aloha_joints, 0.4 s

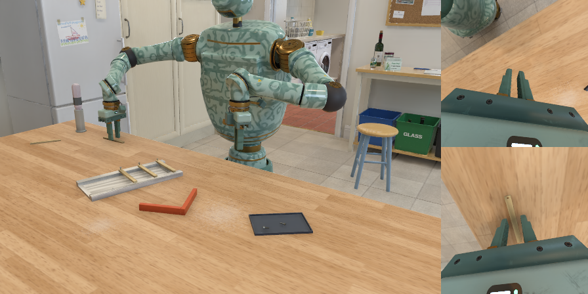R joints 82 68 -90 105 103 -88 150, 461 -374 783, 0 -1 -100, 100 6 0, 27. L joints 72 53 -65 123 118 -123 68, 426 231 862, 0 0 -100, 64 77 0, 13. Torso joints 247. Base. Camera 1442 899 1286, -76 -56 -33, -59 81 1
[1.251, 0.933, -1.141, 2.149, 2.056, -2.148, 1.179, 0.12, 1.426, 1.188, -1.570, 1.826, 1.805, -1.541, 2.626, 0.24, 0.247, 0.000, 0.000, 0.000]

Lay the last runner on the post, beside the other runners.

[1.251, 0.933, -1.141, 2.148, 2.056, -2.148, 1.179, 0.12, 1.406, 1.176, -1.574, 1.828, 1.776, -1.513, 2.639, 0.17, 0.247, 0.000, 0.000, 0.000]
